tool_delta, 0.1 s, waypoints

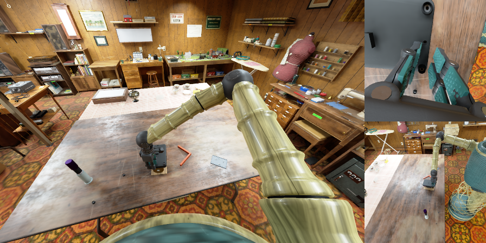R -189 688 417, 0 100 0, -8 0 -100, 24. Camera 1581, 0 63 77, 100 0 0

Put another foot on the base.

R500501493500501501500
